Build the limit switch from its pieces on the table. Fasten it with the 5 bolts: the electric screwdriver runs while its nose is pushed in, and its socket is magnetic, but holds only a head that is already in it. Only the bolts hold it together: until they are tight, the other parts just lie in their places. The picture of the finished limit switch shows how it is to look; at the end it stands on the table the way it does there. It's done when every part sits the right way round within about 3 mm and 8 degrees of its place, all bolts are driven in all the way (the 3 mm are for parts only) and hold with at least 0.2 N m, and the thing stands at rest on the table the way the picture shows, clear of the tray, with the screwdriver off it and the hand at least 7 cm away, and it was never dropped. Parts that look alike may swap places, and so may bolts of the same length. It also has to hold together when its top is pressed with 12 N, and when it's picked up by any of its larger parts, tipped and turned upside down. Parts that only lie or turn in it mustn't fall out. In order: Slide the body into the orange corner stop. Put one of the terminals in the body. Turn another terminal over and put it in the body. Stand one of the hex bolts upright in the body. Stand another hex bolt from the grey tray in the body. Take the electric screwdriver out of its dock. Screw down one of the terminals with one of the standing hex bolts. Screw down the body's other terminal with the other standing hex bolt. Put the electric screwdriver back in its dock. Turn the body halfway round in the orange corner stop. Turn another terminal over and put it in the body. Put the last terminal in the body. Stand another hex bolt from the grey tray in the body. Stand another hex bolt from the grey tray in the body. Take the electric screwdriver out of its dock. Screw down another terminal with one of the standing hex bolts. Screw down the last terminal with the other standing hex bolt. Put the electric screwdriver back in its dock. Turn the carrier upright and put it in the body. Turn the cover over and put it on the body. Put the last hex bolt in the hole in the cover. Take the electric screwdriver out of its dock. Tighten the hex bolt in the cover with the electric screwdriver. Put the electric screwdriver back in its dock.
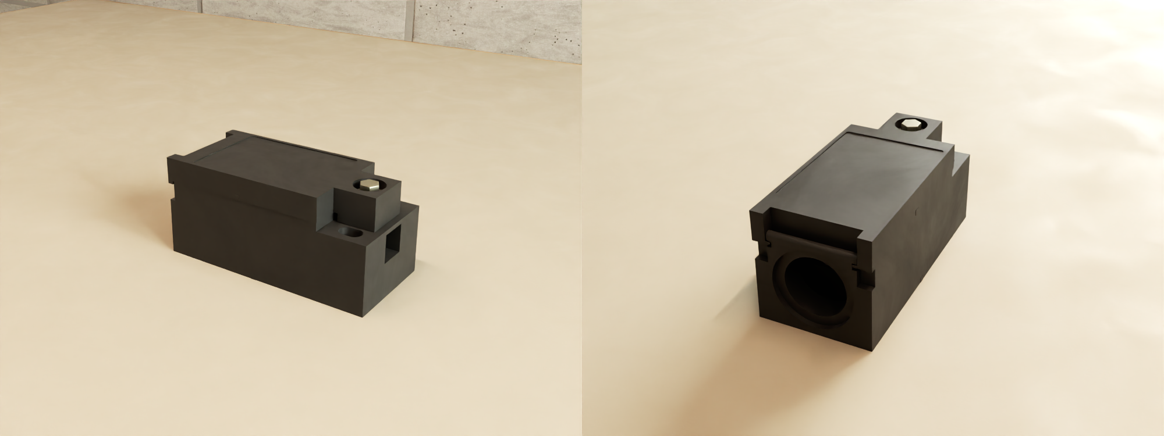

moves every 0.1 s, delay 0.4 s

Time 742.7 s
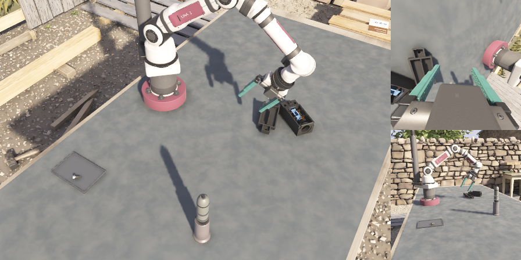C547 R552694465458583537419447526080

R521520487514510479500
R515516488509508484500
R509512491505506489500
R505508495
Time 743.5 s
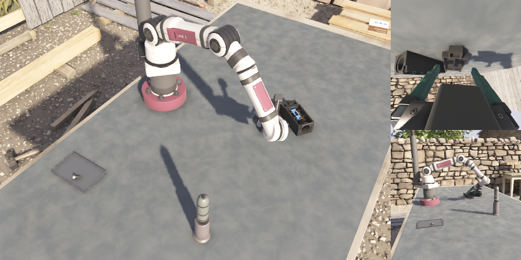C547 R569708461514558580404487526080

hold
hold
hold
hold
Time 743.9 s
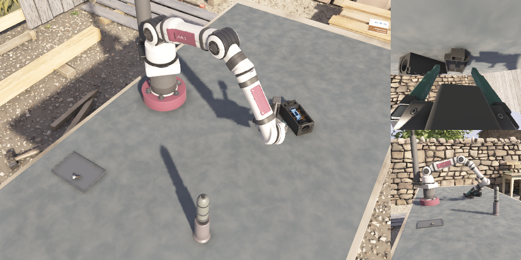C547 R570709461517558580405489528080

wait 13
R500500501
R502504509
R506510521
R507511524500500501500
R504506514
R501502504
hold
hold
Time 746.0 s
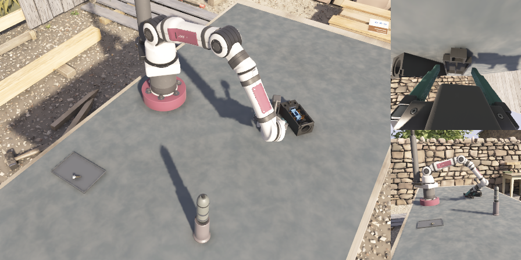C547 R571712466517557580405489528080

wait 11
R500500500500500500460
R500500500500500500460
R500500500500500500460
R500500500500500500460
R500500500500500500490
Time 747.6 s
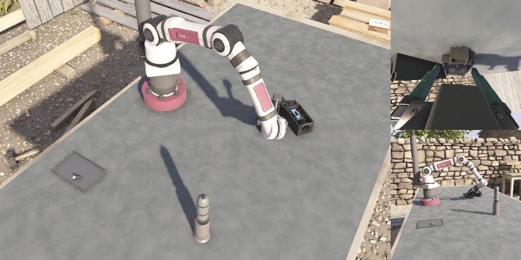C547 R572713468516558580405488528080

R500500500500500500490
R500499500500500500490
R499495499
R498491500500500501500
